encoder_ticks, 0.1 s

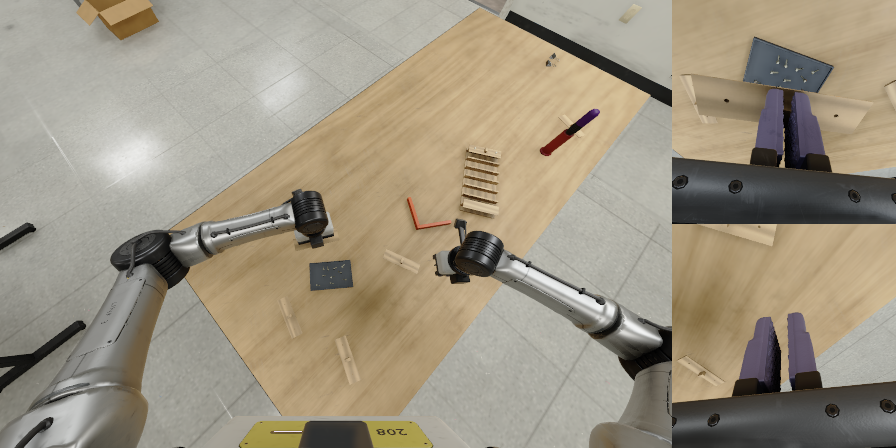R joints 25 62 -55 125 53 -85 56, 343 -297 951, 1 0 -100, 0 -100 0, 10. L joints 52 25 -78 105 56 -93 -90, 430 59 962, -1 0 -100, 26 -97 0, 7. Torso joints 488. Base. Head 0 69. Camera 216 1 1612, 37 0 -93, 0 -100 0
2327,2748,1425,3475,2654,1079,2684,10,2643,2335,1157,3243,2685,992,1025,7,488,0,0,2048,2048,2828

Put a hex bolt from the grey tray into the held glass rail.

2327,2750,1426,3474,2655,1080,2682,10,2643,2333,1157,3241,2685,992,1025,0,488,-29,30,2093,2048,2828
